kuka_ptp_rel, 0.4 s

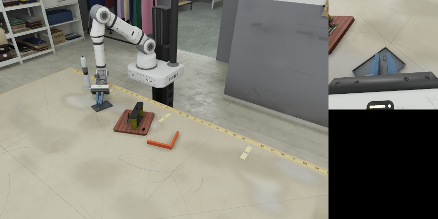R joints 15 46 133 127 60 1, 556 22 32, 69 52 -51, 61 -79 0, 14. Torso joints 455. Base. Camera 1359 1109 844, -67 -49 -55, -59 81 0

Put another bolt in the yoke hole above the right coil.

PTP_REL {A1 -1.15, A2 2.12, A3 -1.49, A4 1.92, A5 0.38, A6 -0.54}
